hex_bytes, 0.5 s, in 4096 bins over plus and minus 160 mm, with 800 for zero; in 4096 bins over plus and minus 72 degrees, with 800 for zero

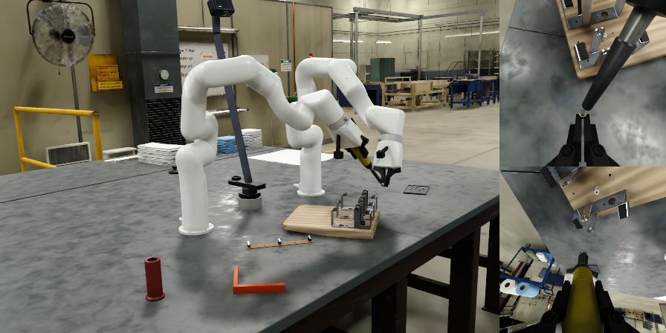R 387 285 1665, 56 76 33, -67 19 71, 33. L 510 416 1748, -22 93 -31, -81 0 59, 3. Camera 538, -1 19 98, 100 4 0

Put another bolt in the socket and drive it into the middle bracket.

8017FF7FF800800800FFE8728177CD80380E801FFD
